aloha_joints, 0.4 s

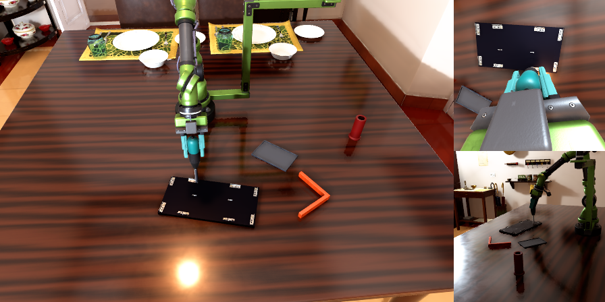R joints -3 4 -3 123 -8 38 -12, 391 -1 157, 36 1 -93, 0 -100 -1, 40. Camera 1111 41 865, -71 6 -70, 9 100 0
[-0.047, 0.065, -0.059, 2.146, -0.136, 0.658, -0.203, 0.42]

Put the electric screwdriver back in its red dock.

[0.099, 0.083, -0.097, 2.124, 0.216, 0.752, -0.643, 0.32]
